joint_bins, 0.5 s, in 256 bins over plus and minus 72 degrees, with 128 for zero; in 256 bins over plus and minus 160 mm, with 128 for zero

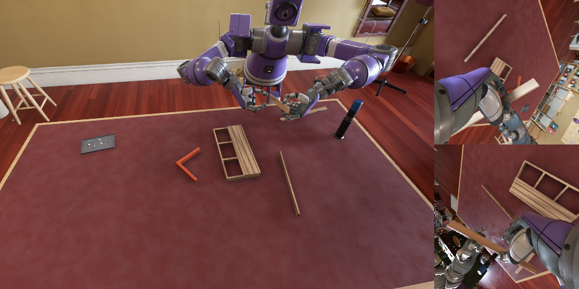R joints 94 48 -41 104 107 -76 119, 517 -65 271, -14 99 -5, 36 1 -93, 28, tips 15 25 124, 23 68 126, 6 68 125, -10 40 66. L joints 136 47 -99 102 124 -35 122, 571 -5 286, 6 -100 2, -38 0 93, 7, tips 17 -32 107, 19 -62 108, 6 -45 62, -10 -43 56. Torso joints 325. Base. Camera 1266 -178 789, -68 -6 -73, -11 99 2

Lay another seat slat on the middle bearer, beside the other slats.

126 124 125 133 122 135 136 73 128 128 128 128 128 128 128 128 128 128 128 128 128 128 128 128 128 128 128 0 129 129 129 128 128 128 128 128 128 128 128 128 128 128 128 128
